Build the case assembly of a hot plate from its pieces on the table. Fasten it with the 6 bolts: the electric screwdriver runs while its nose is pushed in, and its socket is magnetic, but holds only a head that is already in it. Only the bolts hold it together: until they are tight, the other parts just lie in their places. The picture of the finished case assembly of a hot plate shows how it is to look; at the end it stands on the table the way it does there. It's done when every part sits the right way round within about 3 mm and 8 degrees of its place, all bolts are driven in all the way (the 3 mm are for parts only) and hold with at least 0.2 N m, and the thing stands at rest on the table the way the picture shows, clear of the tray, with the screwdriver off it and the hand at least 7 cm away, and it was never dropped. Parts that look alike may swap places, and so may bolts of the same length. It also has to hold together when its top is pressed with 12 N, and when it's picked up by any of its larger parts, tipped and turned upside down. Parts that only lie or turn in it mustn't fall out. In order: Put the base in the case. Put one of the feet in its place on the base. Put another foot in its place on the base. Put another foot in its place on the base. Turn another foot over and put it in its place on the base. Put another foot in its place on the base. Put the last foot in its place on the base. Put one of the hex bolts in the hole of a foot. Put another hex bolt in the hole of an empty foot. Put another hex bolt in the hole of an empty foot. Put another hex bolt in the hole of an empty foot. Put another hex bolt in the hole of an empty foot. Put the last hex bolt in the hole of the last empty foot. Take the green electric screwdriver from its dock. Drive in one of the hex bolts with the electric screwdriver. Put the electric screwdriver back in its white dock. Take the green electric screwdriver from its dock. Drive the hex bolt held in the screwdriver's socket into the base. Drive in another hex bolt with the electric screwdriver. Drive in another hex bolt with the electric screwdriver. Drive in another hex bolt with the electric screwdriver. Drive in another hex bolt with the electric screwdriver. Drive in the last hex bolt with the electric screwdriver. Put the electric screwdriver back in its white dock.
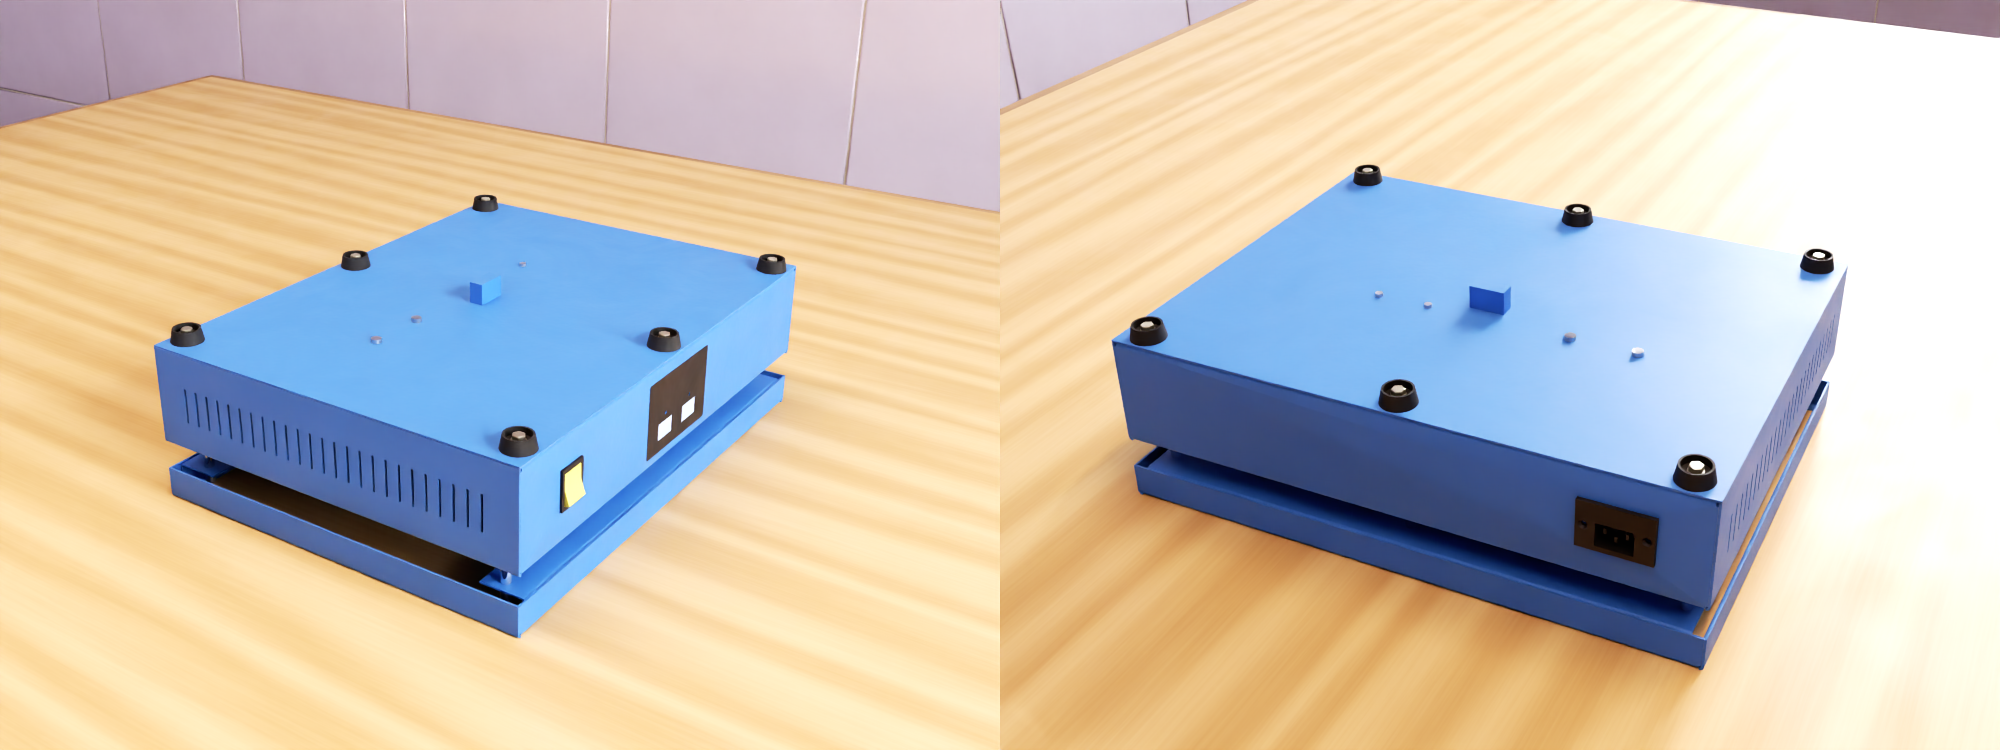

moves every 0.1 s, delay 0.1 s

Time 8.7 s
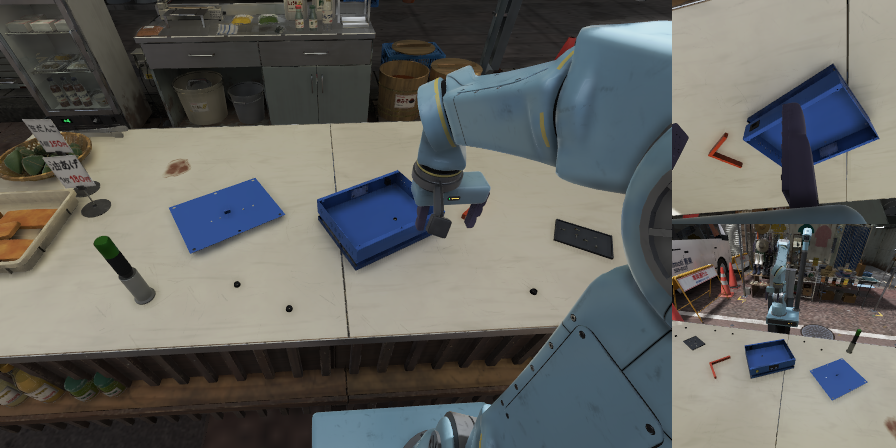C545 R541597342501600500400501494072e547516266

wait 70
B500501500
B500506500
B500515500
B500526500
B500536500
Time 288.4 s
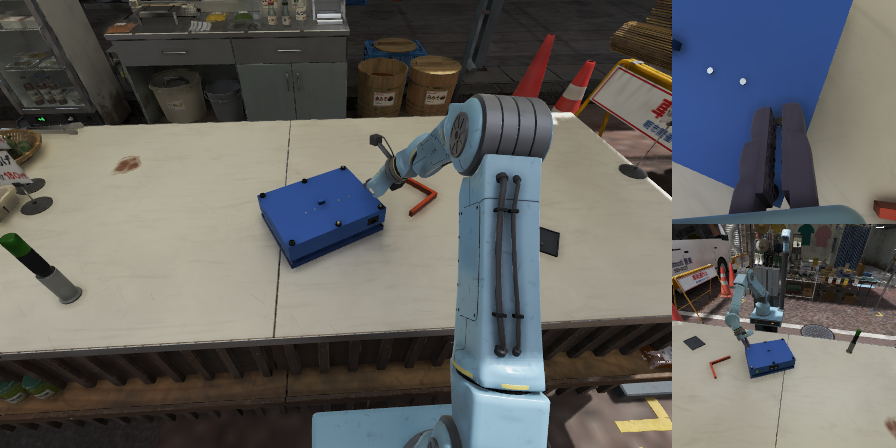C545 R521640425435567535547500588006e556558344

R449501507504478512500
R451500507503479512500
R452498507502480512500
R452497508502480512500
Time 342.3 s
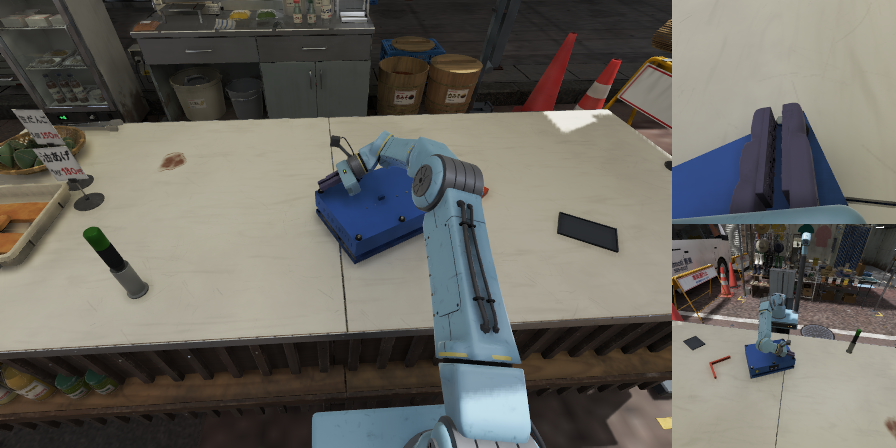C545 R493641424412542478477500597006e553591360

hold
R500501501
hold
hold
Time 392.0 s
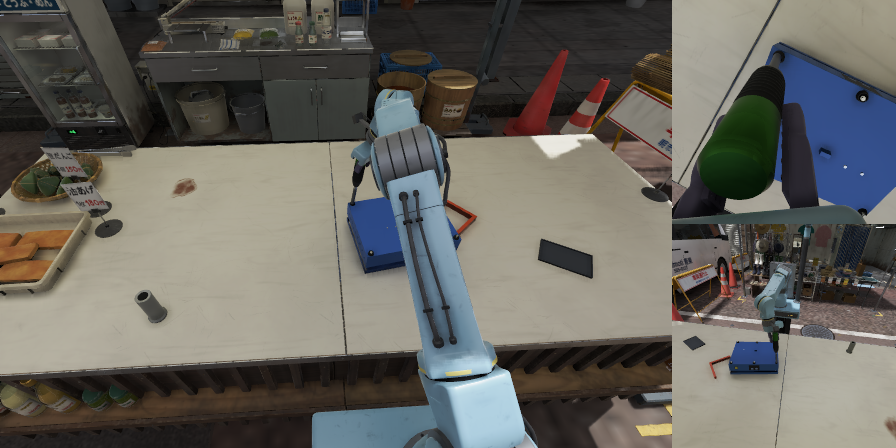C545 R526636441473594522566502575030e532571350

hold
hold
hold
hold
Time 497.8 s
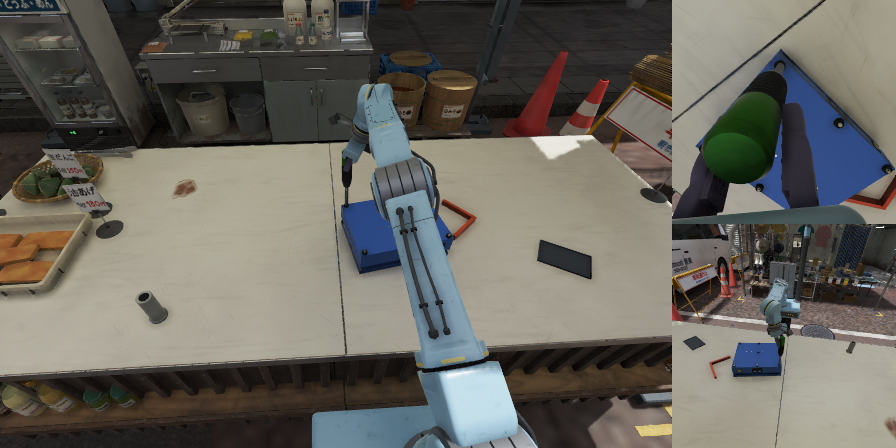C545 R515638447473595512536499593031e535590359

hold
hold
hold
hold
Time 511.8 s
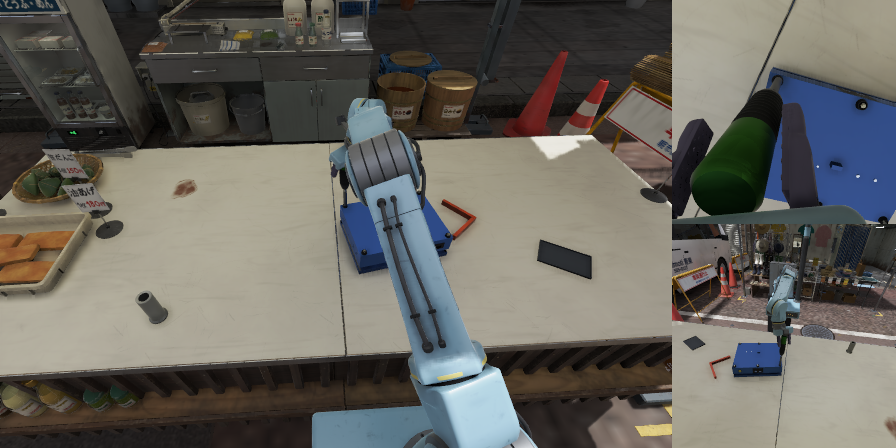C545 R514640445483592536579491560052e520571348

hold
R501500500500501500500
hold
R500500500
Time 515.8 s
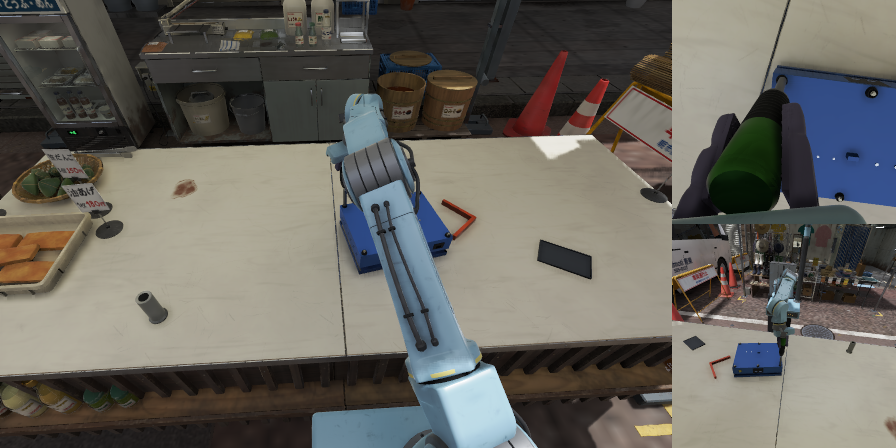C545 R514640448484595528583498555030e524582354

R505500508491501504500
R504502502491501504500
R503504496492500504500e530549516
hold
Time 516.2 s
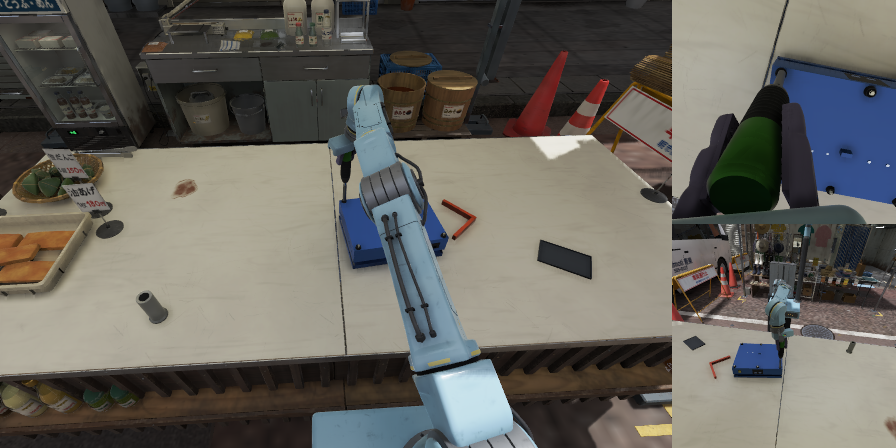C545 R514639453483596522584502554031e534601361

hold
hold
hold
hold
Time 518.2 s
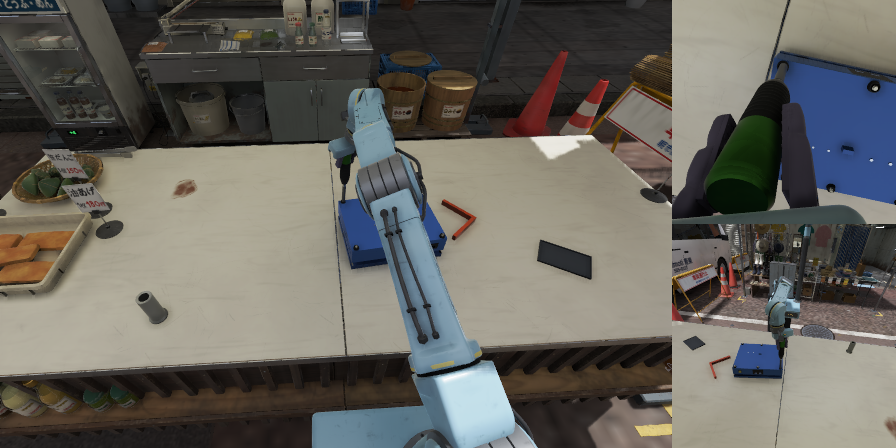C545 R514640449482595526584501555033e526583355

R500499495497499503500
hold
hold
R500499497497500504500
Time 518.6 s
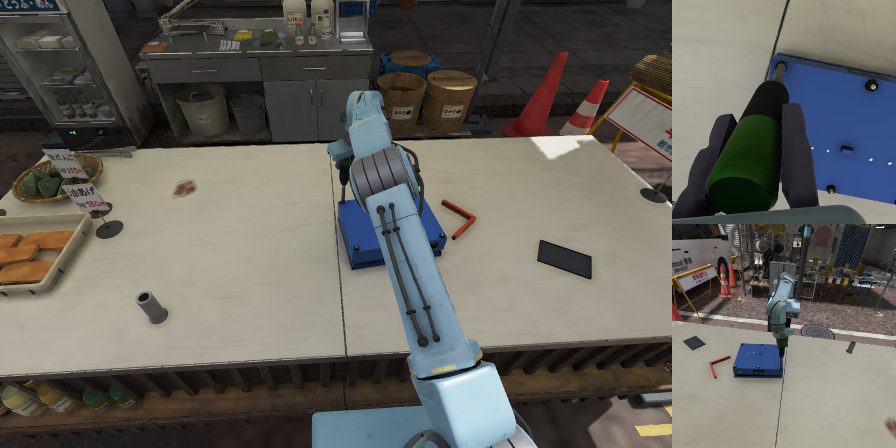C545 R514640448483595526584500555031e525582354

hold
hold
hold
hold
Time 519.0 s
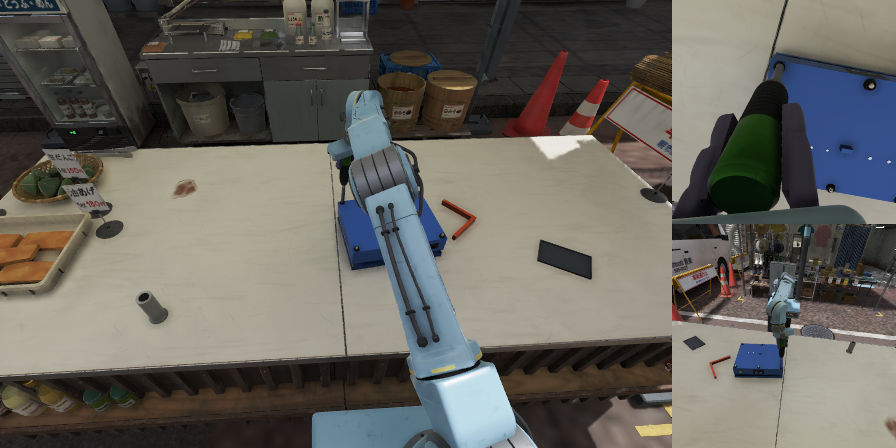C545 R514640448484595526584499554031e525582354

R500500497
hold
hold
hold
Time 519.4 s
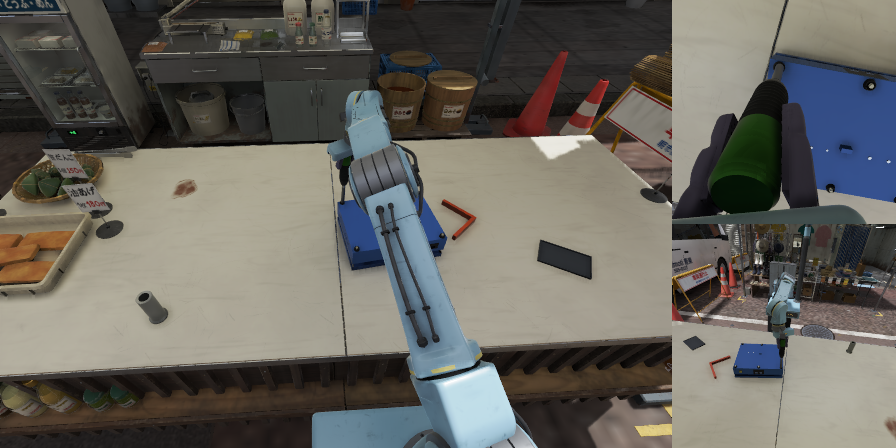C545 R514640448484595526584499554031e525582354

hold
hold
hold
hold
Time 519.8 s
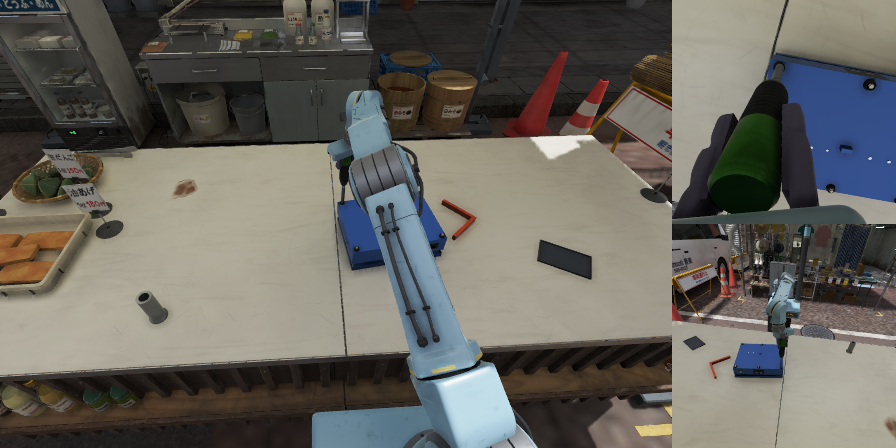C545 R514640448484595526584500555031e525582354

hold
hold
R500500497
hold
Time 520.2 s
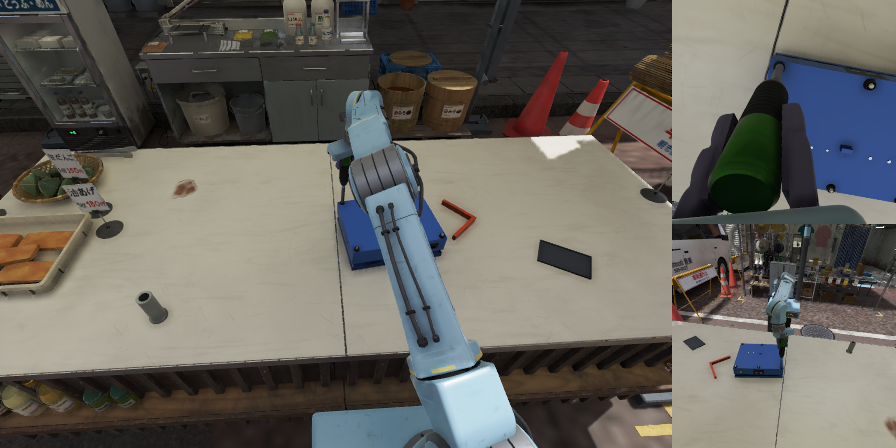C545 R514640448483595526584500555030e525582354

hold
hold
hold
hold
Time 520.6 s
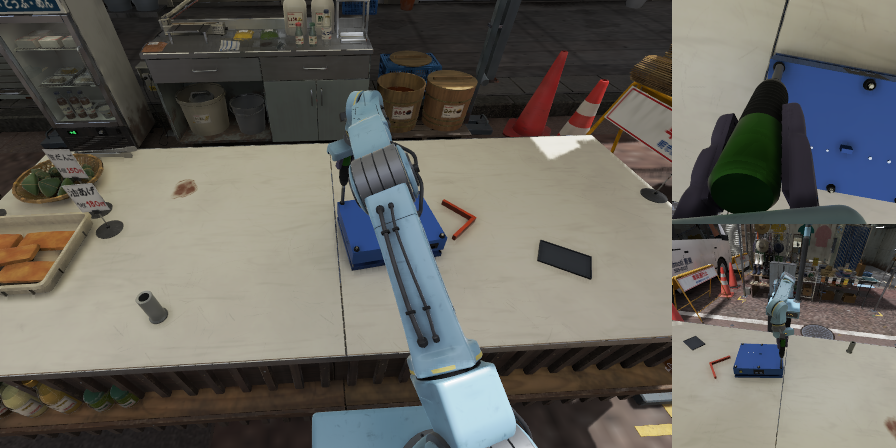C545 R514640448483595526584500555030e525582354

hold
hold
hold
hold
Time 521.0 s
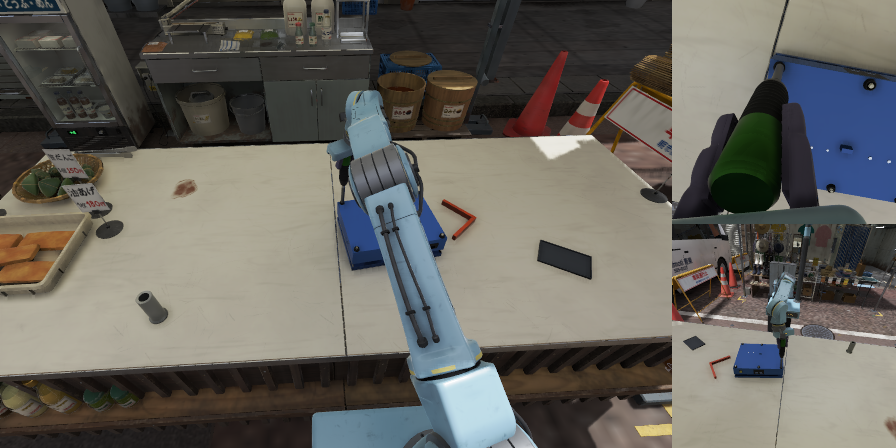C545 R514640448483595526584500555030e525582354

hold
hold
hold
hold
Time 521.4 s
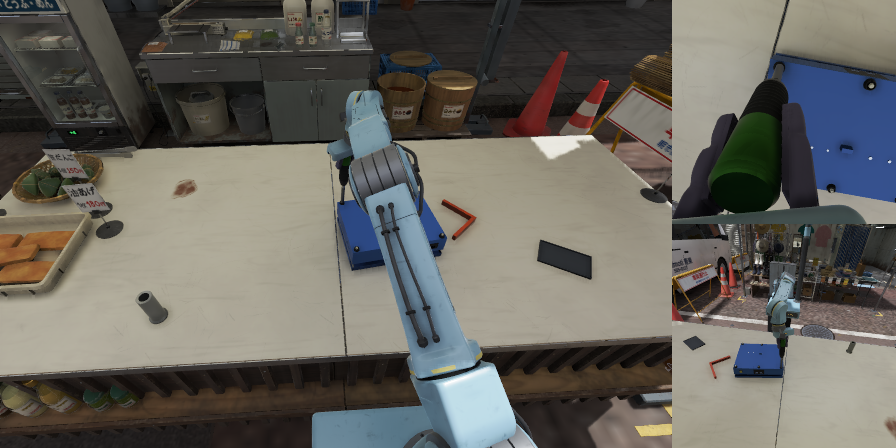C545 R514640448483595526584500554030e525582354

hold
hold
hold
hold
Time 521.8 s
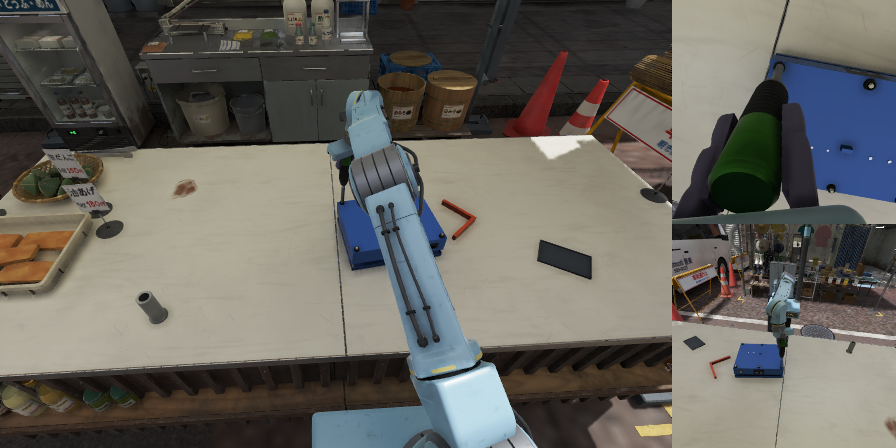C545 R514640448483595526584500554030e525582354

hold
hold
hold
hold
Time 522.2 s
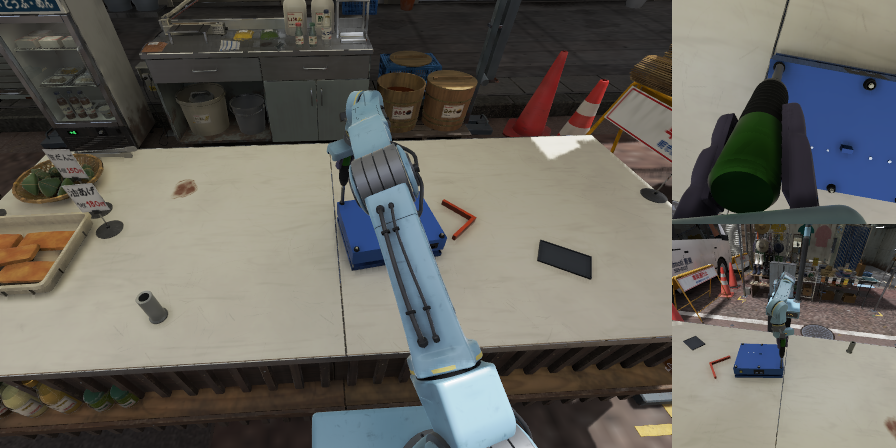C545 R514640448483595526584500555030e525582354

hold
hold
hold
hold
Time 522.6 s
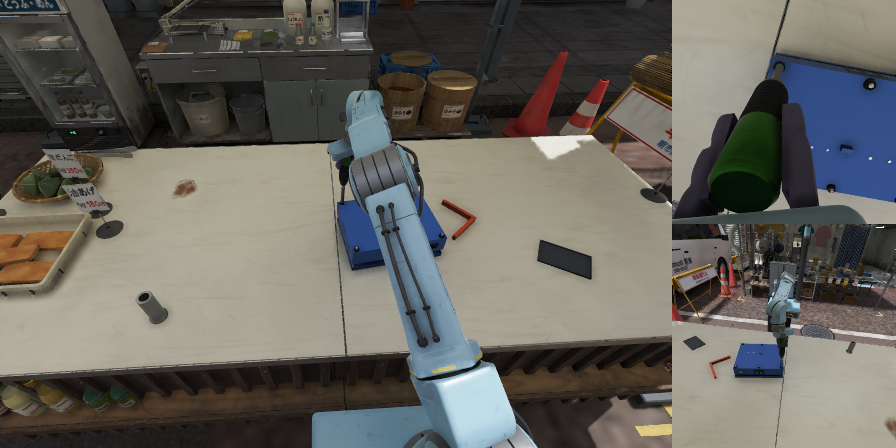C545 R514640448483595526584500555030e525582354

hold
hold
hold
hold
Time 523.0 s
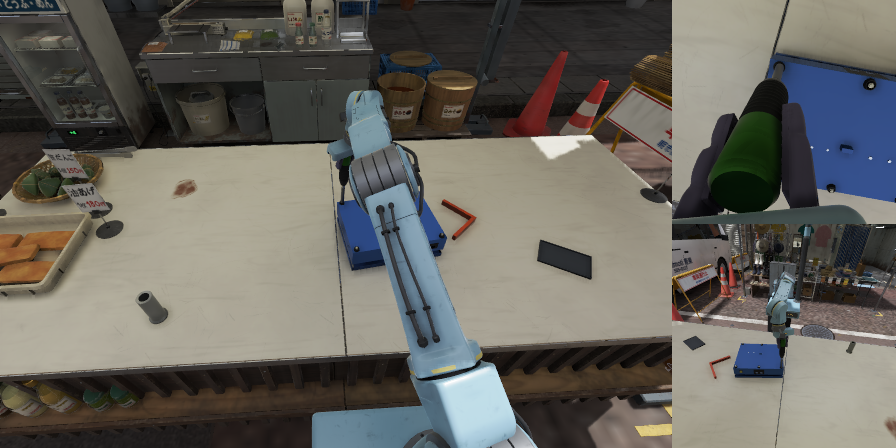C545 R514640448483595526584500555030e525582354

hold
R501501498
hold
hold
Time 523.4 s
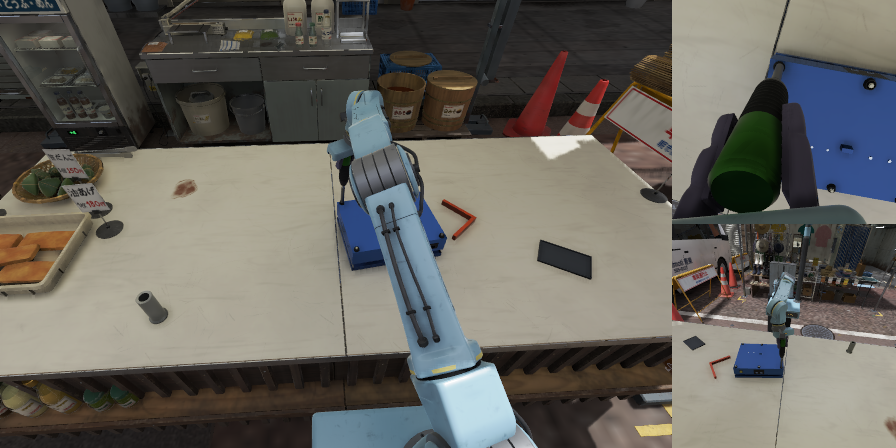C545 R514640448483595526584500555030e525582354

hold
hold
hold
hold
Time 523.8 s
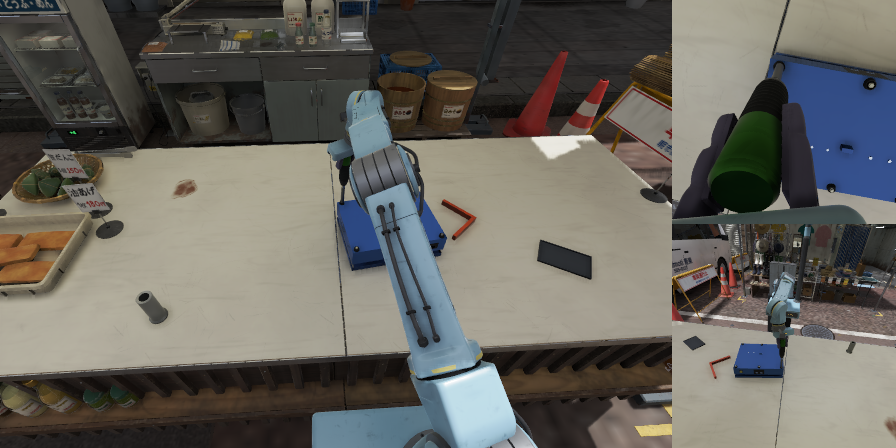C545 R514640448483595526584500555030e525582354

hold
hold
hold
hold
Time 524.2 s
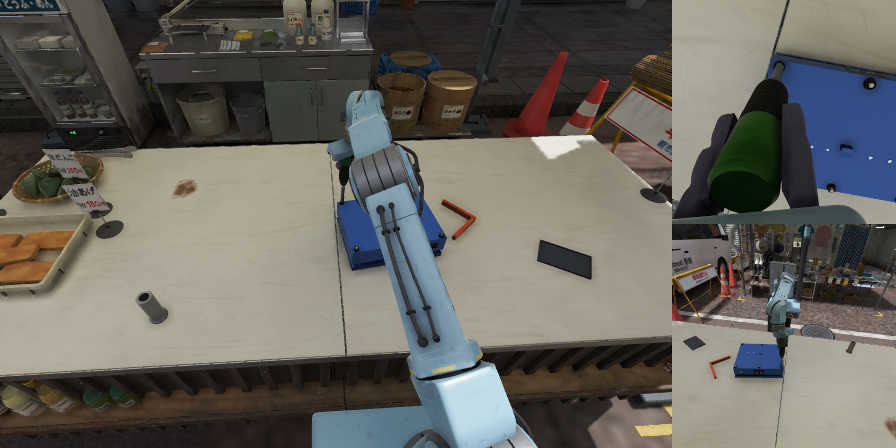C545 R514640448483595526584500555030e525582354

hold
hold
hold
hold
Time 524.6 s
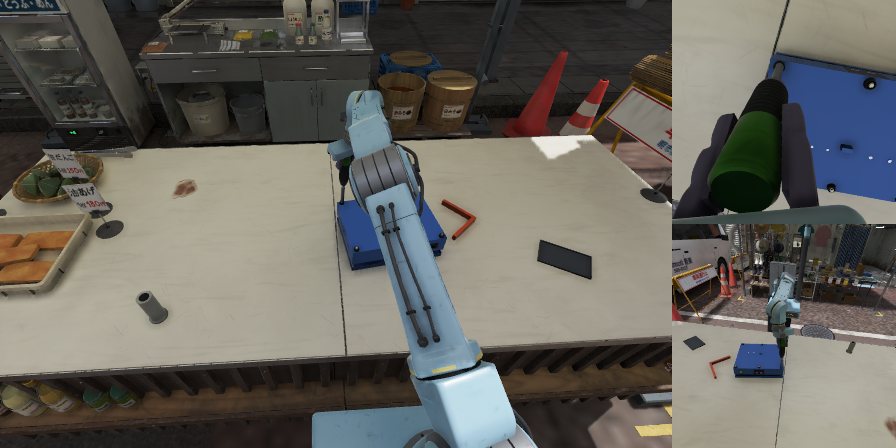C545 R514640448483595526584500555030e525582354

hold
hold
hold
hold
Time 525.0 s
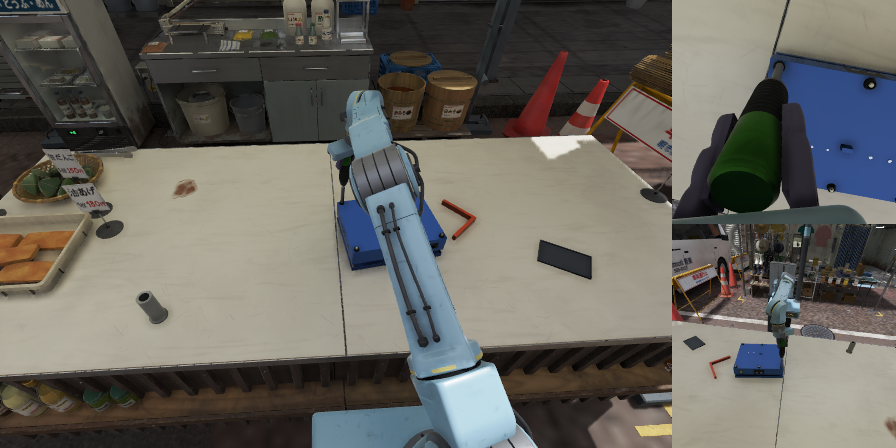C545 R514640448483595526584500555030e525582354

hold
hold
hold
hold
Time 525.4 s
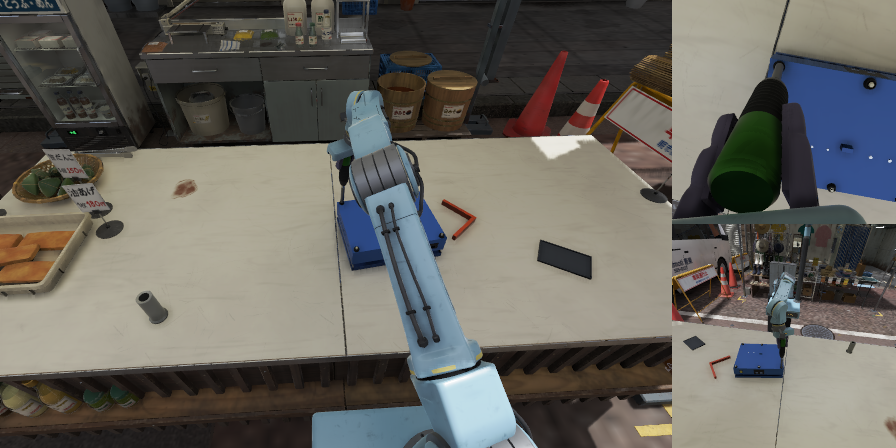C545 R514640448483595525584501555030e525582354

hold
hold
hold
hold
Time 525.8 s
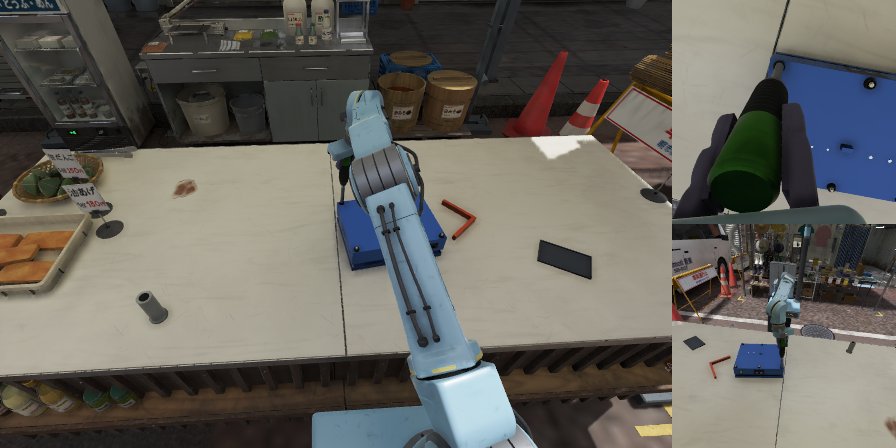C545 R514640448483595525584500555030e525582354

hold
R499500498498500503500
R497500497500500500500
R496499497500499499500
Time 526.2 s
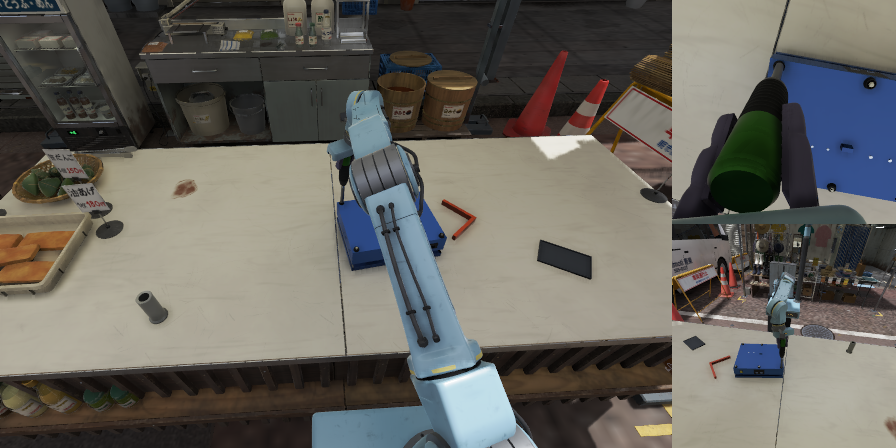C545 R513640448484595526584499554030e523581353

R498499498499499500500
hold
hold
hold
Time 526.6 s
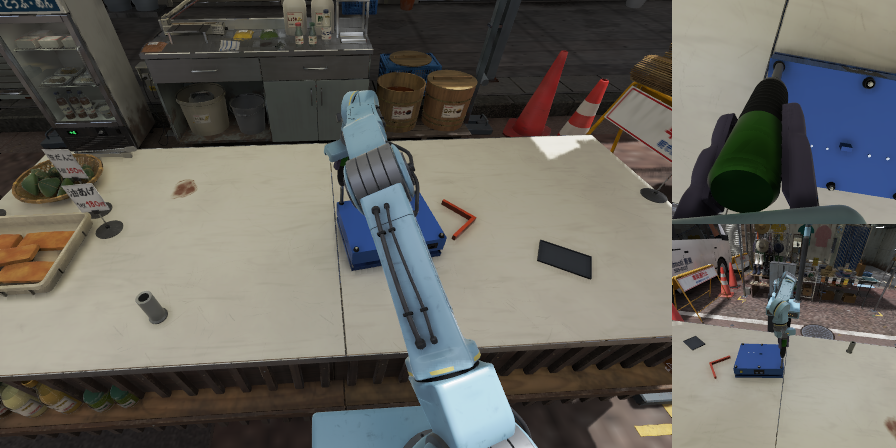C545 R513640448486595526584497555030e523581353

R501500499
hold
hold
hold
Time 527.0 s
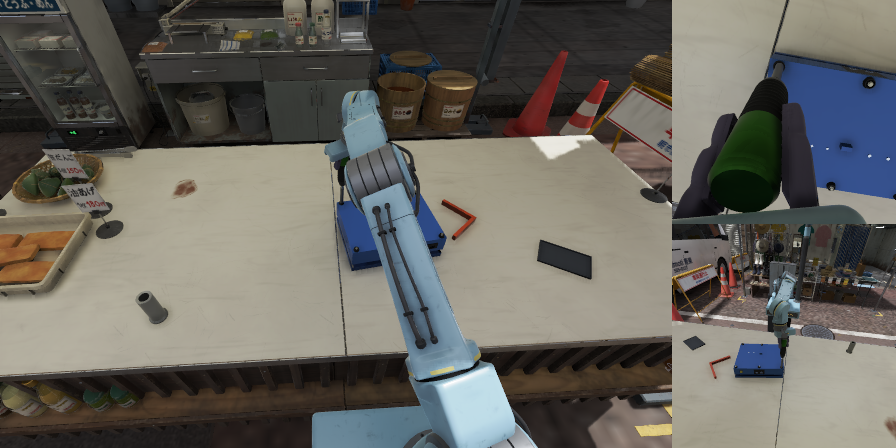C545 R513640448486595526584497555030e523581353

hold
hold
hold
hold
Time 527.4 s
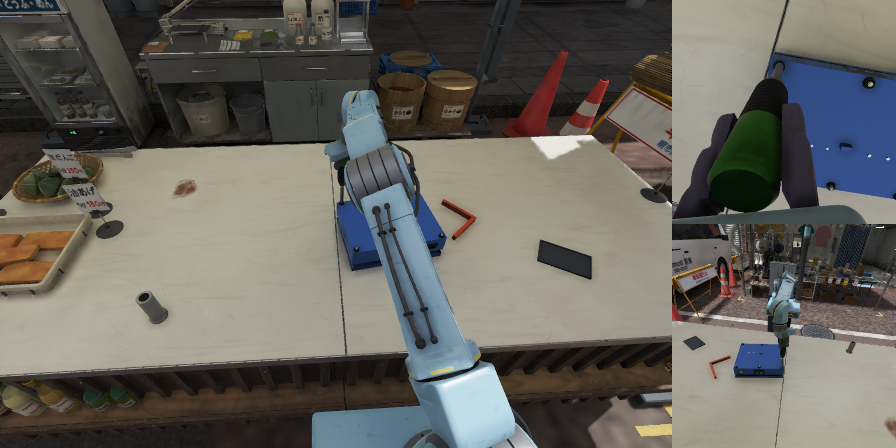C545 R513640448486595526584497555030e523581353

hold
R501500499
hold
hold
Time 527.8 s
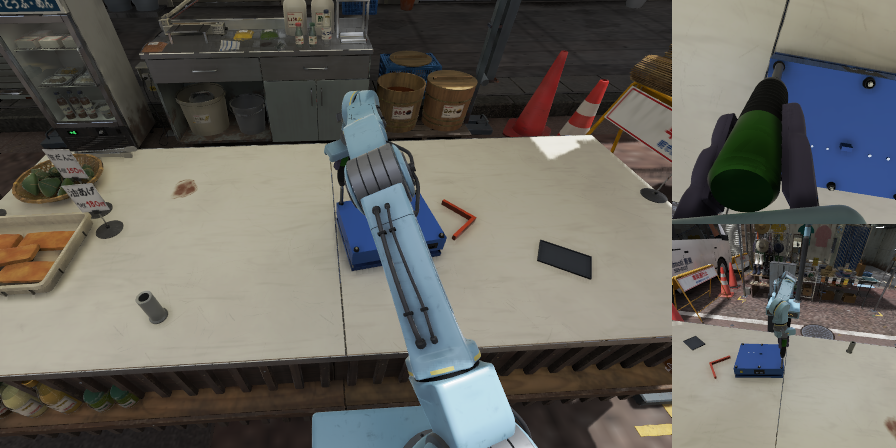C545 R512640448485595526584498555030e523581353

R501500499500500501500
R500500498501500499500
R499499498502500498500
hold
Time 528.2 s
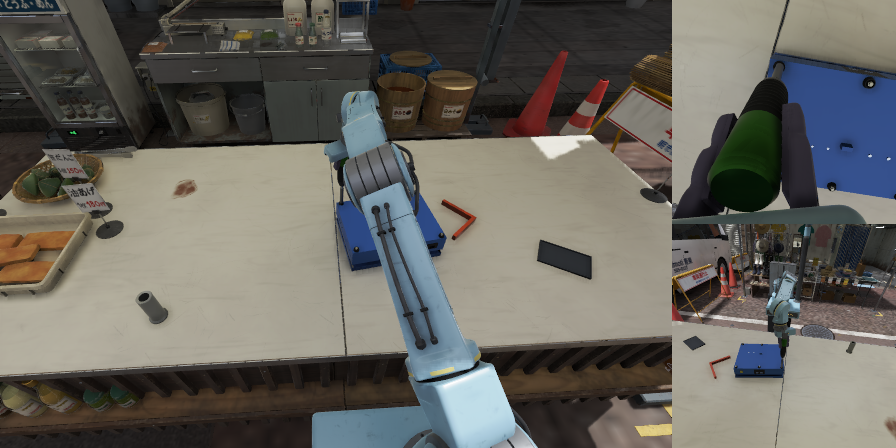C545 R512639447486595527584496555030e522579352

hold
R501500500
hold
hold
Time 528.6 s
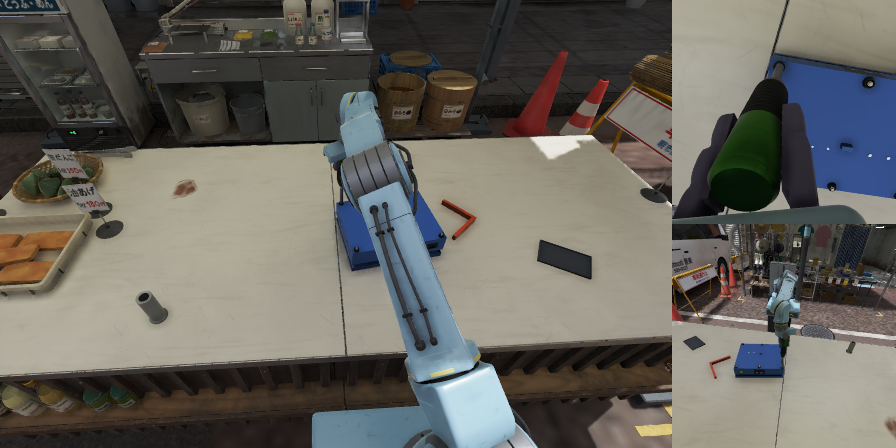C545 R512639447487595528584496555030e521579352

hold
hold
hold
hold
